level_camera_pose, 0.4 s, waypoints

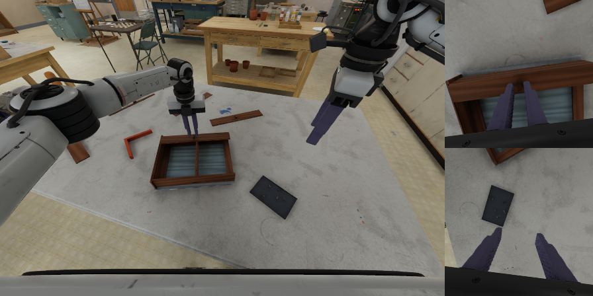R 251 277 294, 0 100 0, 50 0 86, 65. L -129 452 467, 0 100 0, 100 0 9, 19. Base. Head 0 50. Camera 547, 0 77 64, 100 0 0
R563569323500600500550500586065 L468613367500600500600500509019 B500500500 E500500

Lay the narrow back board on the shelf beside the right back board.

L470601329500600500600500509019
